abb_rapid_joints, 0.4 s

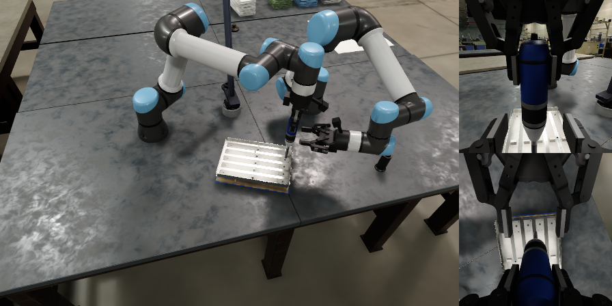R joints 40 24 64 88 91 -19, 481 109 319, -1 -3 -100, 87 -50 1, 38. L joints -8 25 90 34 38 7, 505 155 265, -50 -86 -10, -87 50 0, 62. Camera 1227 -321 1076, -65 16 -74, 24 97 0
T_ROB_R: MoveAbsJ [40.4,24.3,64.3,87.9,90.9,-19.4], vmax, fine, tool0;
T_ROB_R: g_MoveTo 37.7;
T_ROB_L: MoveAbsJ [-7.8,24.7,89.6,33.7,38.4,7.4], vmax, fine, tool0;
T_ROB_L: g_MoveTo 62.1;

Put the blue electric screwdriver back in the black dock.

T_ROB_R: MoveAbsJ [40.4,24.2,64.2,87.8,90.9,-19.4], vmax, fine, tool0;
T_ROB_R: g_MoveTo 0.3;
T_ROB_L: MoveAbsJ [-4.1,22.5,93.4,36.5,34.7,8.7], vmax, fine, tool0;
